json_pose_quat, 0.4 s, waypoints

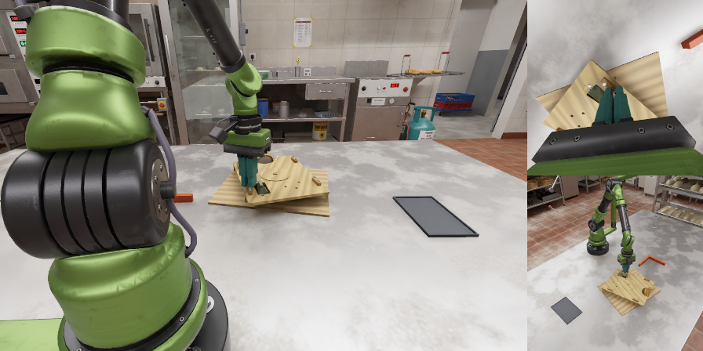R 344 -101 58, 0 -1 -100, 41 91 -1, 6. Camera -174 -122 314, 90 -2 -43, -3 -100 -1
{"arm": {"position": [0.344, -0.101, 0.058], "rotation": [0.001, -0.212, -0.977, 0.003], "gripper": 0.006}}

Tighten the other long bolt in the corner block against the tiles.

{"arm": {"position": [0.342, -0.105, 0.057], "rotation": [-0.001, -0.504, -0.864, 0.004], "gripper": 0.007}}
